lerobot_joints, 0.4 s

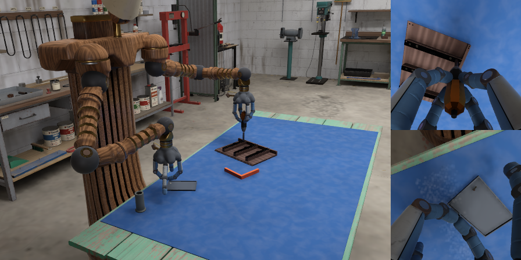R joints 61 61 -111 137 55 -98 54, 411 -157 53, 0 0 -100, 90 44 0, 0, tips 0 -8 163, 118 0 176, 0 8 162, -119 0 175. L joints 91 75 -89 116 78 -96 -21, 513 537 176, 1 -2 -100, -71 71 -3, 24, tips 0 20 179, 22 0 178, 1 -24 179, -21 -1 178. Torso joints 314. Base. Camera 1338 -1448 866, -48 81 -33, 87 50 -3
{"right_j1.pos": 60.8, "right_j2.pos": 61.0, "right_j3.pos": -111.4, "right_j4.pos": 137.4, "right_j5.pos": 55.3, "right_j6.pos": -98.2, "right_j7.pos": 53.8, "right_grip.pos": 0, "right_thumb_x.pos": 0.0, "right_thumb_y.pos": -7.9, "right_thumb_z.pos": 162.6, "right_index_x.pos": 118.4, "right_index_y.pos": -0.2, "right_index_z.pos": 175.6, "right_middle_x.pos": -0.2, "right_middle_y.pos": 8.0, "right_middle_z.pos": 162.1, "right_ring_x.pos": -118.8, "right_ring_y.pos": -0.2, "right_ring_z.pos": 175.4, "left_j1.pos": 90.9, "left_j2.pos": 75.3, "left_j3.pos": -89.3, "left_j4.pos": 116.1, "left_j5.pos": 77.7, "left_j6.pos": -95.6, "left_j7.pos": -20.7, "left_grip.pos": 12, "left_thumb_x.pos": 0.0, "left_thumb_y.pos": 20.4, "left_thumb_z.pos": 179.2, "left_index_x.pos": 21.9, "left_index_y.pos": 0.4, "left_index_z.pos": 178.1, "left_middle_x.pos": 1.0, "left_middle_y.pos": -23.6, "left_middle_z.pos": 178.9, "left_ring_x.pos": -20.6, "left_ring_y.pos": -1.1, "left_ring_z.pos": 178.1, "t1.pos": 313.6, "forward.pos": 0.0, "left.pos": 0.0, "turn_left.pos": 0.0}

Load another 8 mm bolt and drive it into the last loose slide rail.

{"right_j1.pos": 60.8, "right_j2.pos": 61.0, "right_j3.pos": -111.4, "right_j4.pos": 137.5, "right_j5.pos": 55.3, "right_j6.pos": -98.2, "right_j7.pos": 53.8, "right_grip.pos": 0, "right_thumb_x.pos": 0.0, "right_thumb_y.pos": -4.9, "right_thumb_z.pos": 160.5, "right_index_x.pos": 118.4, "right_index_y.pos": -0.2, "right_index_z.pos": 175.6, "right_middle_x.pos": -0.2, "right_middle_y.pos": 3.3, "right_middle_z.pos": 159.0, "right_ring_x.pos": -119.3, "right_ring_y.pos": -0.2, "right_ring_z.pos": 175.4, "left_j1.pos": 92.0, "left_j2.pos": 74.7, "left_j3.pos": -87.8, "left_j4.pos": 113.6, "left_j5.pos": 80.8, "left_j6.pos": -95.3, "left_j7.pos": -24.2, "left_grip.pos": 5, "left_thumb_x.pos": 2.0, "left_thumb_y.pos": -6.6, "left_thumb_z.pos": 162.2, "left_index_x.pos": -6.9, "left_index_y.pos": 1.9, "left_index_z.pos": 161.2, "left_middle_x.pos": -0.6, "left_middle_y.pos": 15.4, "left_middle_z.pos": 151.0, "left_ring_x.pos": 7.6, "left_ring_y.pos": -1.4, "left_ring_z.pos": 160.0, "t1.pos": 313.4, "forward.pos": 0.0, "left.pos": 0.1, "turn_left.pos": 0.0}
